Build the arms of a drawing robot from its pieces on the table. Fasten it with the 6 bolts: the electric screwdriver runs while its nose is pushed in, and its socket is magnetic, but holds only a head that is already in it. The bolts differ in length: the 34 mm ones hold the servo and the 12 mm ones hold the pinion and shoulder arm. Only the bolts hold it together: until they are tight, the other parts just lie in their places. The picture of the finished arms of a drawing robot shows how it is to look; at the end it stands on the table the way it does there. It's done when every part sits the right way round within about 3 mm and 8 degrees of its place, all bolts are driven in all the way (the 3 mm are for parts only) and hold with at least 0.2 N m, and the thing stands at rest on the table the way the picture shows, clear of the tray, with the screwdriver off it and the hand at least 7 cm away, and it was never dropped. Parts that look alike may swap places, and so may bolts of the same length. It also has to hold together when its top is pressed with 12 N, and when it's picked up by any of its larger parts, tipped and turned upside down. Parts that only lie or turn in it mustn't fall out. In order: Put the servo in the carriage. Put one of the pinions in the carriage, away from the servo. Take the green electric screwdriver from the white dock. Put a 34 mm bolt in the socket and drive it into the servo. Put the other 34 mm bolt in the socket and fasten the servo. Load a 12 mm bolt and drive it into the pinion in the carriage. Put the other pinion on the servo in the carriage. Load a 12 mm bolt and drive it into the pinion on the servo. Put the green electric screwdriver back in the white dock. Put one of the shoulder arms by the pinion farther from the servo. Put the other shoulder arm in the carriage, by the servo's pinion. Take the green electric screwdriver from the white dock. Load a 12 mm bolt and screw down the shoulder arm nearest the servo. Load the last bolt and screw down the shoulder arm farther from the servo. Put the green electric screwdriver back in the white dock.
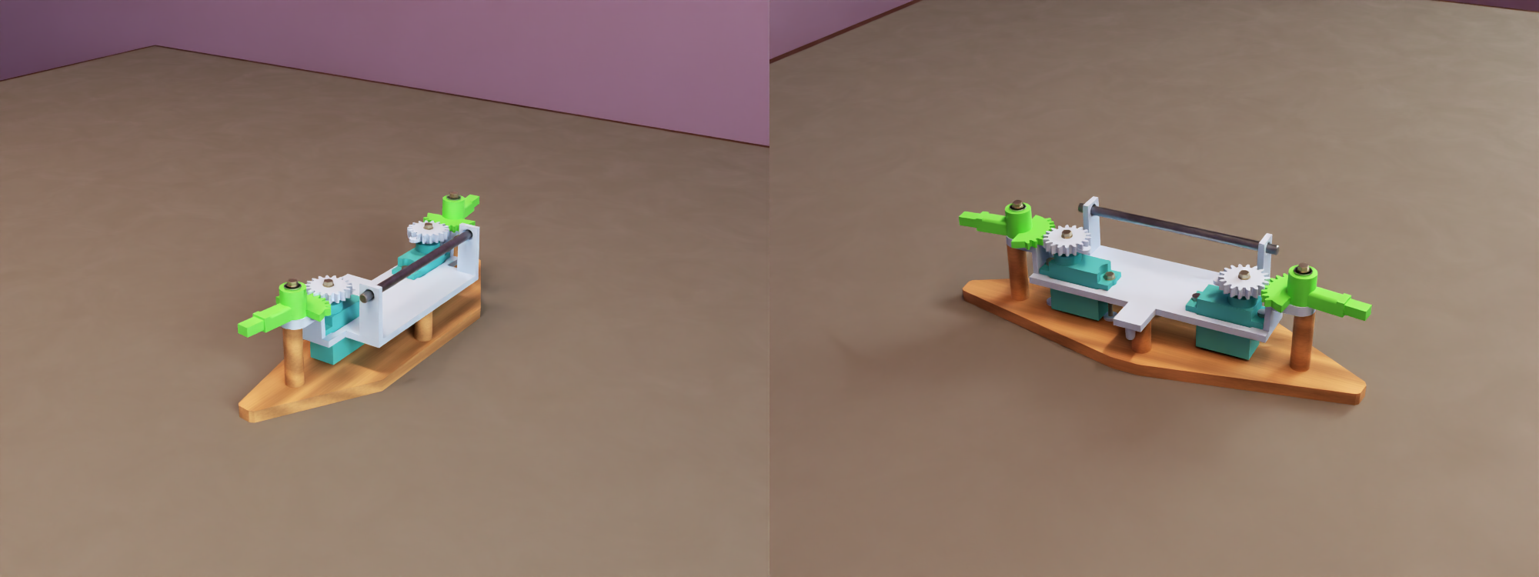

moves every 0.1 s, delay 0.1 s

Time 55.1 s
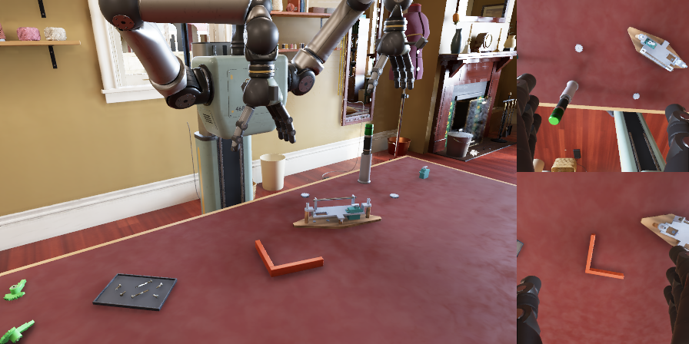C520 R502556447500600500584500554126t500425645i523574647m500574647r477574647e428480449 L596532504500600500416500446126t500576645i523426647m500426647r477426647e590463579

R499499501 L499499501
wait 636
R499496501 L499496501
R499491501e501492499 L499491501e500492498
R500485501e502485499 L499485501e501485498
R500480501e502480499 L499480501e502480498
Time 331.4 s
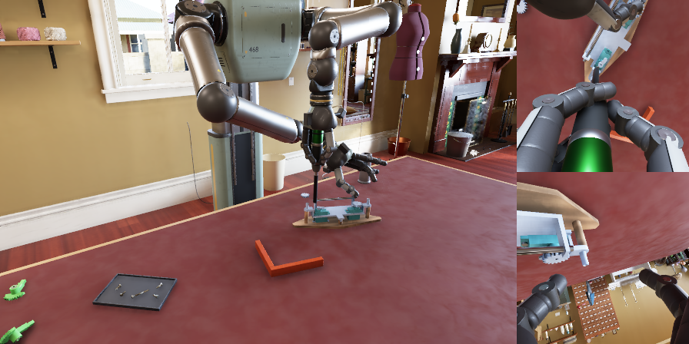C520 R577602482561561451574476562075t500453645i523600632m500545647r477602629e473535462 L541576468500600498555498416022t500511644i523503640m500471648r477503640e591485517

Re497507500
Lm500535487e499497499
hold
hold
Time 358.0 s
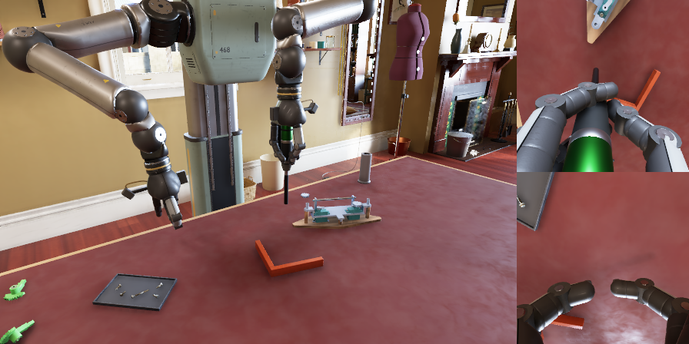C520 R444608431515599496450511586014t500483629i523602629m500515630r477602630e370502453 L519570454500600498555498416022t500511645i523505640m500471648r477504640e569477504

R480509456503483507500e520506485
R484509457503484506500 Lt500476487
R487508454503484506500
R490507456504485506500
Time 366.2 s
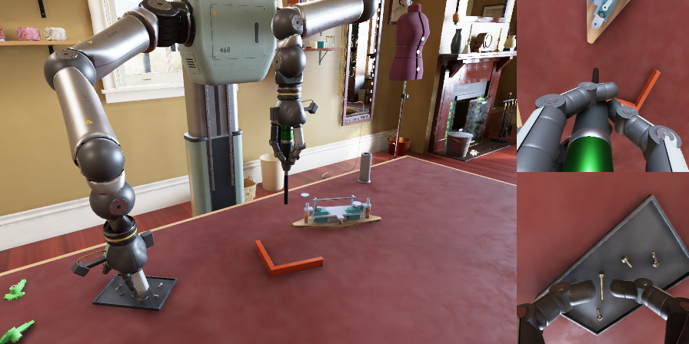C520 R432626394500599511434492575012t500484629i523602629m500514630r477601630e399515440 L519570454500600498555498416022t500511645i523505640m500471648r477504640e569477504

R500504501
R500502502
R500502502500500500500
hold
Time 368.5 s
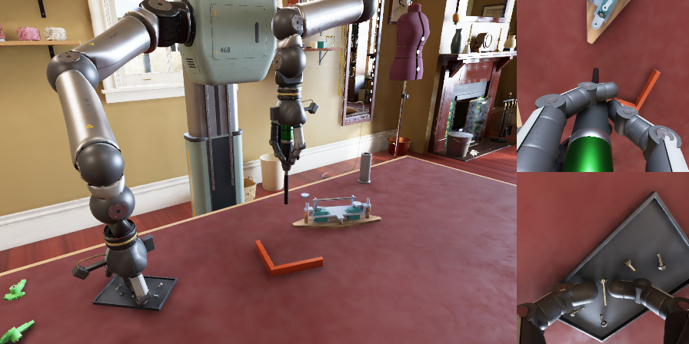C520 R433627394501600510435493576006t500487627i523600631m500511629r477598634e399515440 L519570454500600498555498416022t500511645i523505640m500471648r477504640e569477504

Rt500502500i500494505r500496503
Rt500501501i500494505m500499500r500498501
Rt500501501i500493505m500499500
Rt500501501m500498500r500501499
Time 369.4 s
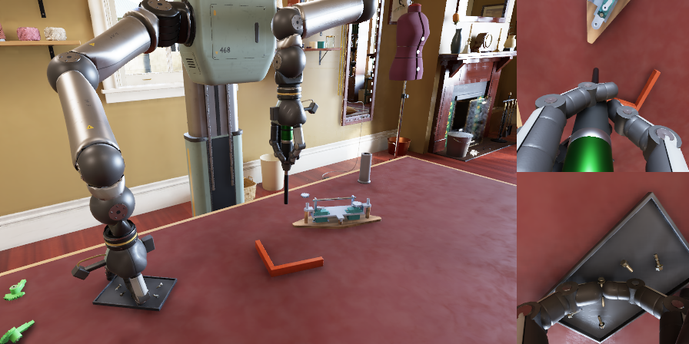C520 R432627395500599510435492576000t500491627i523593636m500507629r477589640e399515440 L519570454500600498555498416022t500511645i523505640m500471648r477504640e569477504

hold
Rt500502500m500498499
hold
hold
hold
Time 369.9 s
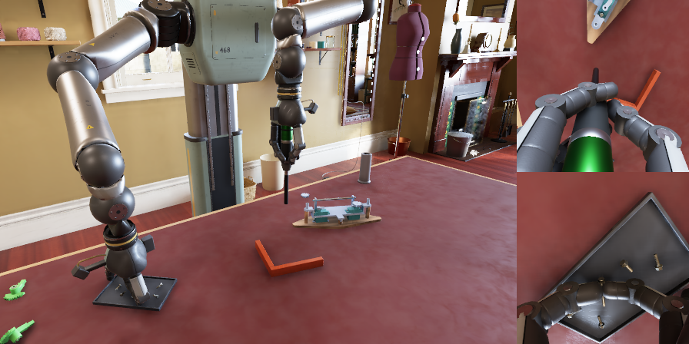C520 R432627395500599510435492576000t500491627i523593636m500507629r477590640e399515440 L519570454500600498555498416022t500511645i523505640m500471648r477504640e569477504

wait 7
Rt500503499m500495498
Rt500505498m500492496
Rm500491495r500501500
Rt500506498
R501500501r500499500
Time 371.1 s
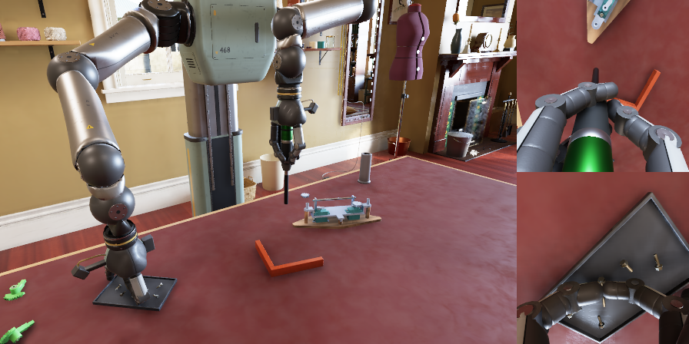C520 R432627395500599510435492576000t500492627i523593636m500506628r477589640e399515440 L519570454500600498555498416022t500511645i523505640m500471648r477504640e569477504

R501498501i500493504r500497502
R501494501m500491495r500495503
R502487501t500505497i500493504r500495503
R502483501i500494504r500498501
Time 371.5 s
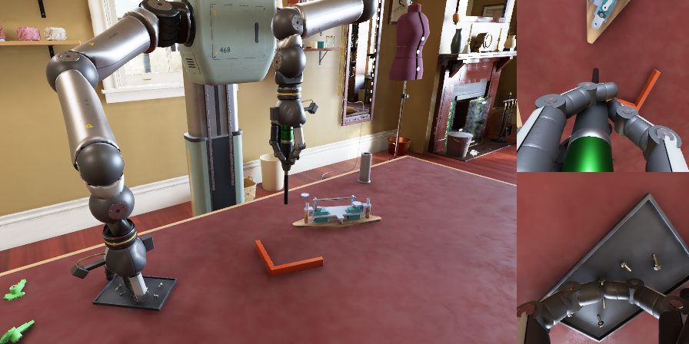C520 R432626394500599510435492575000t500492628i523590638m500506629r477586642e398514440 L519570454500600498555498416022t500511645i523505640m500471648r477504640e569477504

R500484502i500495503r500498501
R499488502i500495503r500498501
R499493502i500494503
Ri500495503r500498501
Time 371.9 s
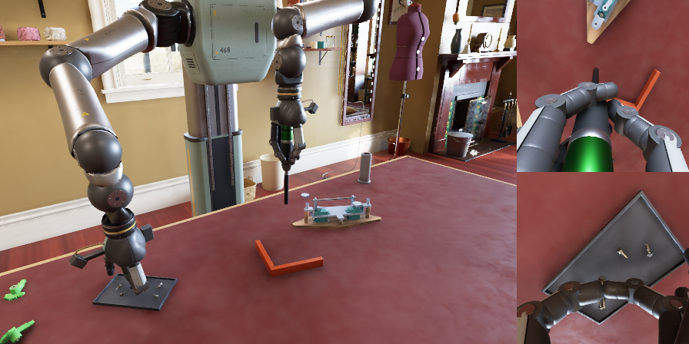C520 R432620394500599510435493575000t500492628i523582643m500506629r477583643e395512440 L519570454500600498555498416022t500511645i523505640m500471648r477504640e569477504

Ri500495502
hold
Rr500499500
hold
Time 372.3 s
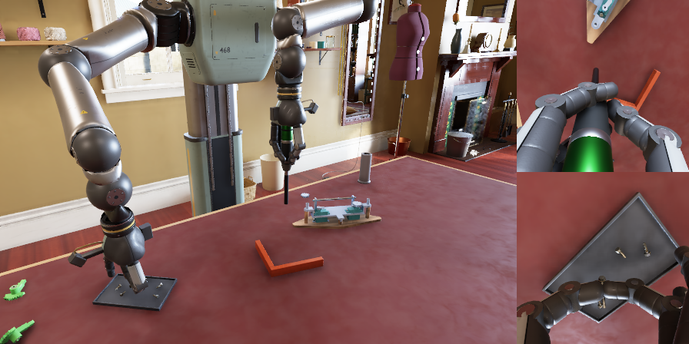C520 R432620395500599510435492575000t500492628i523577645m500506629r477579645e395512440 L519570454500600498555498416022t500511645i523505640m500471648r477504640e569477504

Rr500498501
Rr500497501
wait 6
Rt500505496
hold
hold
hold
Rm500491495
hold
hold
hold
R501498501500502500500
R502497502500505500500
R503497502500511501500
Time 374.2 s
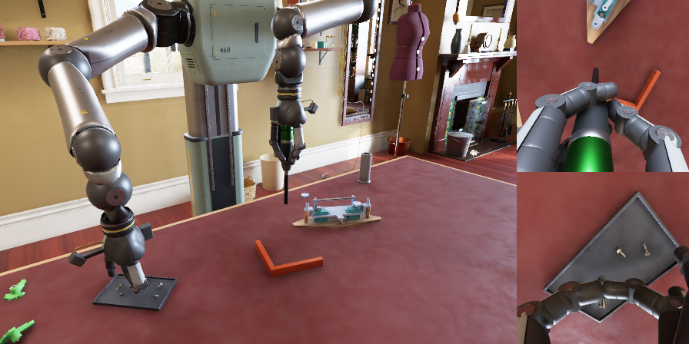C520 R433620395501599510437492578000t500492628i523577645m500506629r477578645e395512440 L519570454500600498555498416022t500511645i523505640m500471648r477504640e569477504

R503497503501517501500
R505496504501524501500
R505495504501529501500
R505494504502532502500
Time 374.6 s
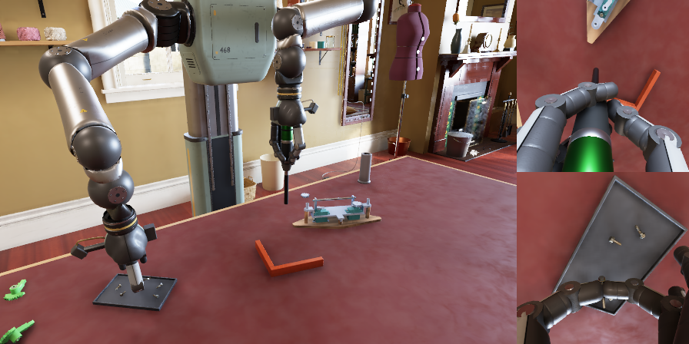C520 R434619395503599511467490594000t500492628i523577645m500506629r477578645e395513441 L519570454500600498555498416022t500511645i523505640m500471648r477504640e569477504

R506494505502533502500
R506495505502533502500
R505496504503533502500
R506496504504533502500
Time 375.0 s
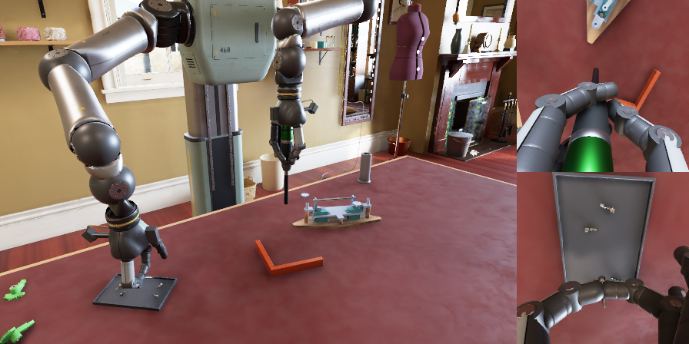C520 R437617397506599513523486596000t500492628i523577645m500506629r477578645e394514441 L519570454500600498555498416022t500511645i523505640m500471648r477504640e569477504

R507496505504533502500 L500499501
R508496505504533502500 L499500500498500502500e501499501
R508496504504533502500 L497502498497500505500
R507496504505534503500 L495506494494500509500
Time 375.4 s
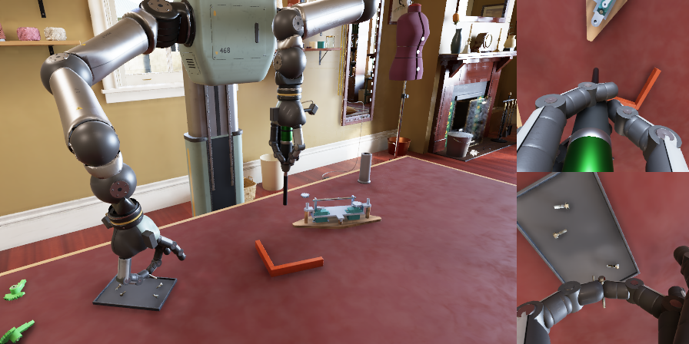C520 R440616398510598515562482577000t500492628i523577645m500506629r477578645e395516442 L518571453497600496555498416022t500511645i523505640m500471648r477504640e571477505

R507495504505533503500 L492509489492500512500e517514509
R508496505506534503500t500506496 L491512486490500514500
R509497505506536502500e502500498 L489514483489500516500
R508498506507537503500 L487517483488500518500
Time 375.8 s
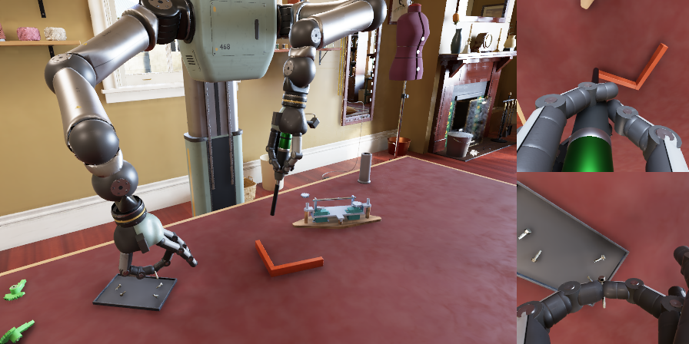C520 R444615399515597518594481527000t500492628i523577645m500506629r477578645e396516442 L512577446474595481555498417022t500511645i523505640m500471648r477504640e579486510

R508496505508537503500 L487514482488500518500
R510497506508536502500e503502500 L488513482488500518500
R510498506509536502500e502496498 L488515483488500518500
R511498506510535502500e503493496 L488514484487500518500
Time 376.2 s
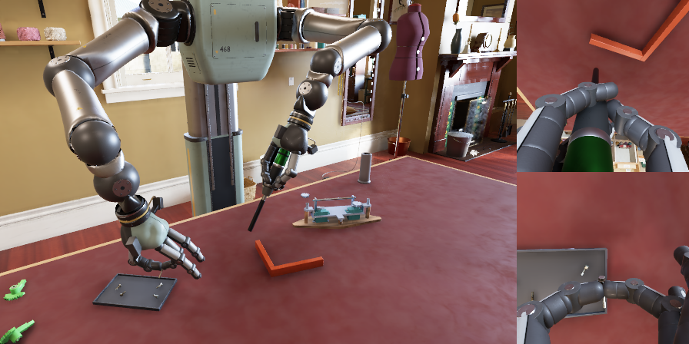C520 R448614401521596520596484479000t500492628i523577645m500506629r477578645e395516442 L507583438453582468556499417022t500511645i523505640m500471648r477504640e586501518

R513499507511535502500 L487514483487500518500
R514500507511533501500 L488514482488500517500m500537486
R516502508512530500500 L488515482489500516500
R518503509511525499500 L487514484490500514500
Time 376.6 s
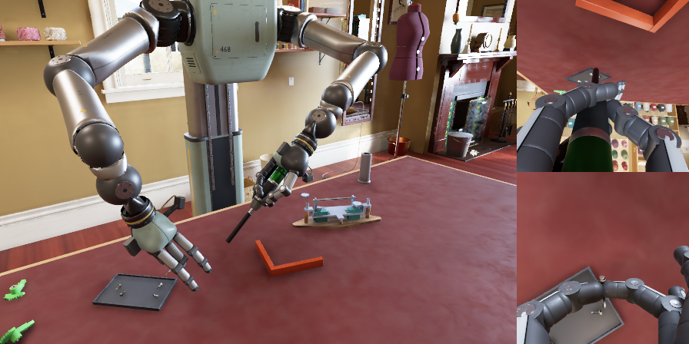C520 R454615403530592524574493433000t500492628i523577645m500506629r477578645e396518443 L501589430435562456556499417022t500511645i523505640m500471648r477504640e585517523

R518504509510520497500e507508501 L486513486491500512500
R516505508508515496500 L486511489494500508500
R513504506506510497500m500492496 L488508493497500504500
R509503505504505498500 L490503495
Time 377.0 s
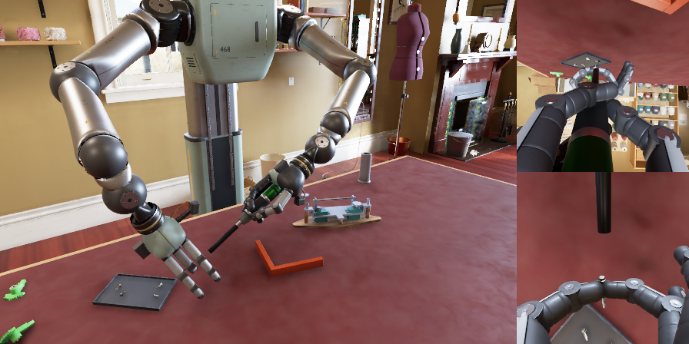C520 R462617406540588527556500417000t500492628i523577645m500506629r477578645e398522444 L495594424428549451556499417022t500511645i523505640m500471648r477504640e578526523

R506501504501502498500 L494501498
hold
L500499502
R500499501500500500500
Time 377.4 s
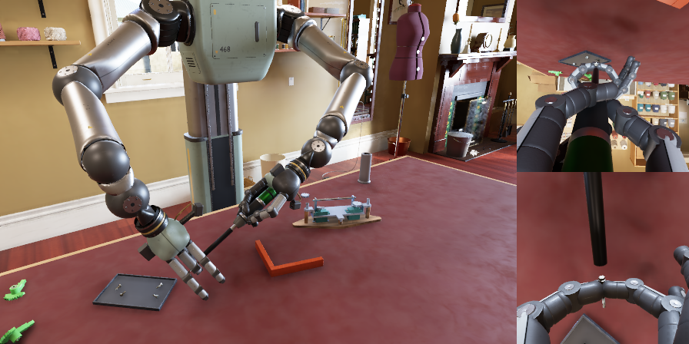C520 R463617407542587527554500416000t500492628i523577645m500506629r477578645e398522444 L494595423428549451556499417022t500511645i523505640m500471648r477504640e576526522

hold
hold
hold
hold
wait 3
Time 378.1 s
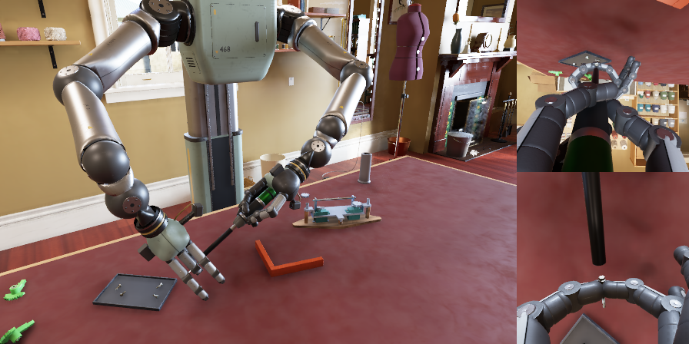C520 R463618406542587528554500416000t500492628i523577645m500506629r477578645e398522444 L494595423428549451556499417022t500511645i523505640m500471648r477504640e576527522

Rt500506495
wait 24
L500499501498501499500
L499500500494504496500
L497502499489508493500
L495503498483512489500
L494503498481513487500e493492488
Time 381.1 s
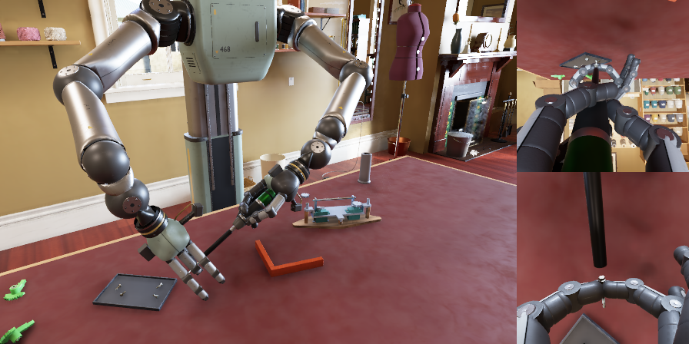C520 R463618406542587528554500416000t500492628i523577645m500506629r477578645e398522444 L493597422427549451548485414022t500511645i523505640m500471648r477504640e574525520

R500498502 L496502499486509490500
L497501500493505495500
L498500501497502498500
L499499501
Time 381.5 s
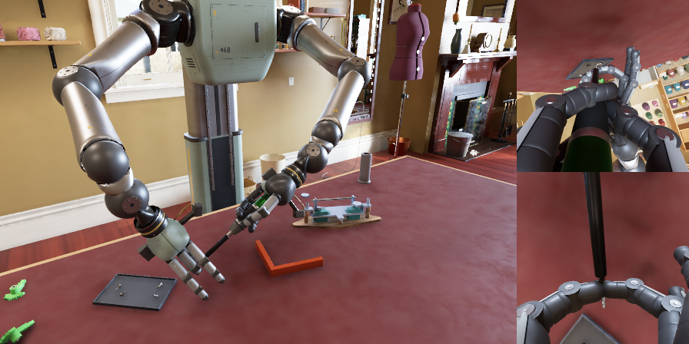C520 R463617406542587528554500416000t500492628i523577645m500506629r477578645e398523444 L491598421427549451534464413022t500511645i523505640m500471648r477504640e573524517

L499499501
L499499501
R501498502 L499499501
L499499501501499501500
L500499501506495504500
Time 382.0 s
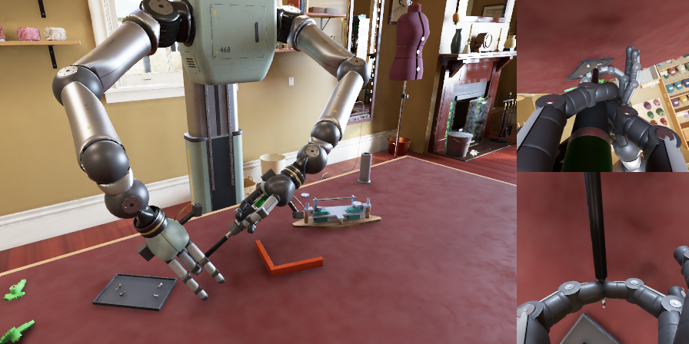C520 R463618406542587528554500416000t500492628i523577645m500506629r477578645e398523444 L490598421427549451534464413022t500511645i523505640m500471648r477504640e573524517

L500500501511492507500
L500500502512492508500
L500500502512491509500
L501500502512491509500
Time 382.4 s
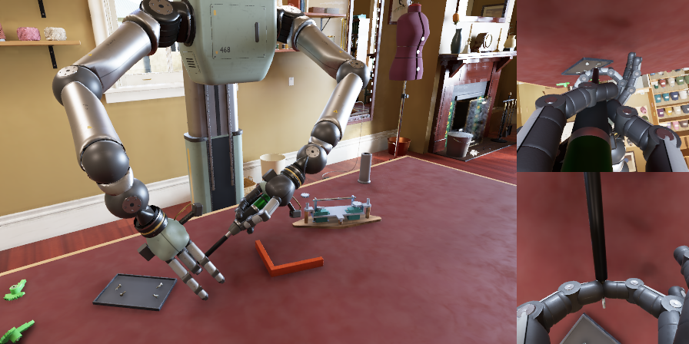C520 R463617407542586528554500416000t500492628i523577645m500506629r477578645e398523444 L490599421428549451550486414022t500511645i523505640m500471648r477504640e572527518

L501499501513491509500
L501500502513491508500
L501500502512492508500
L501499502512492508500
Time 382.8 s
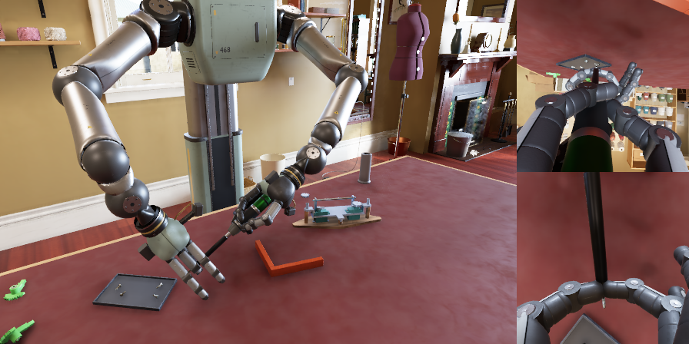C520 R463617407542587528554500416000t500492628i523577645m500506629r477578645e398523444 L491599421428549451560509421022t500511645i523505640m500471648r477504640e572529520

L501499502512491508500
L500500502512491508500
R500499502 L500500502512491509500
L500499502512492508500
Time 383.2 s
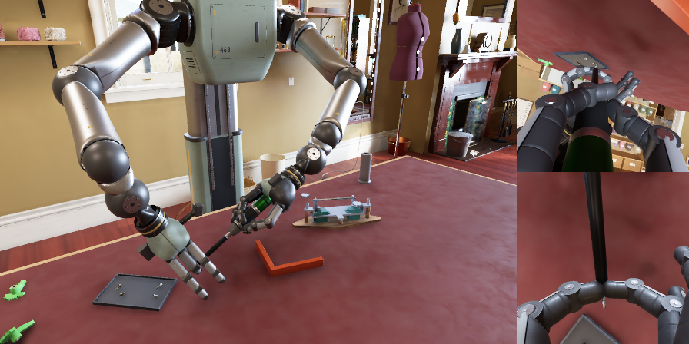C520 R463617406542587528554500416000t500492628i523577645m500506629r477578645e398523444 L491600422429550451567528432022t500511645i523505640m500471648r477504640e571532522

L501500503512492508500m500538486
L500499502512491508500
L500500503512491508500
Rm500493496 L500499503512491508500
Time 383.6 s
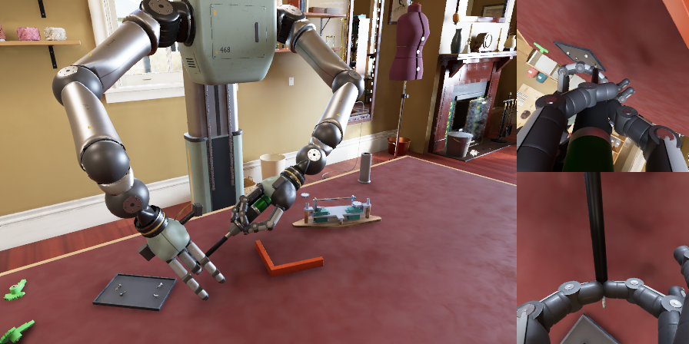C520 R463618407542587528554500416000t500492628i523577645m500506629r477578645e398523444 L491600422429551451571550450022t500511645i523505640m500471648r477504640e570534523

L500499503512491508500
L500499503512492508500
L500499502510493507500
L499499501504497503500
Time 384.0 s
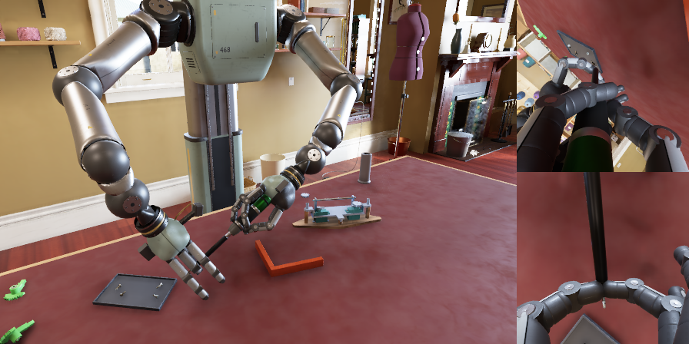C520 R463618407542587528554500416000t500492628i523577645m500506629r477578645e398523444 L491601423429551451569563466022t500511645i523505640m500471648r477504640e569537524

L498500501499500500500
hold
L499499501
hold
